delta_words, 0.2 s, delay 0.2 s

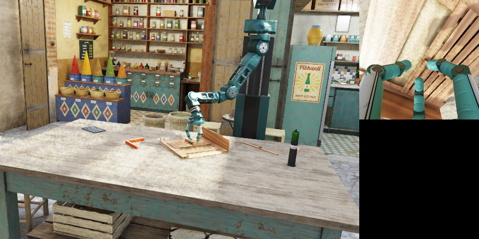R 124 534 1779, 2 100 2, -46 -1 89, 35, tips 0 -25 152, 22 13 152, -22 13 152. Base. Camera 605, 1 23 97, 100 -5 0

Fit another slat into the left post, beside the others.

R right 67 up 15 near 59 tipaway 4 tipright 1t500500500i500500500m500500500 B500500500
